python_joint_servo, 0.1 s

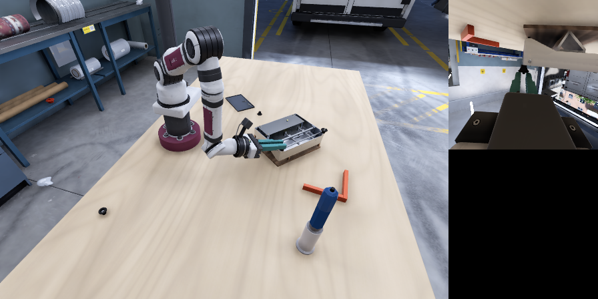R joints 40 55 127 77 93 -30, 407 -39 101, 78 58 -22, -59 80 0, 10. Camera 400 -648 591, -23 71 -66, 95 30 0
arm.servo_j([0.690, 0.963, 2.216, 1.341, 1.627, -0.522])
arm.gripper.move(0.010)

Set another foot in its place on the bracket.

pass
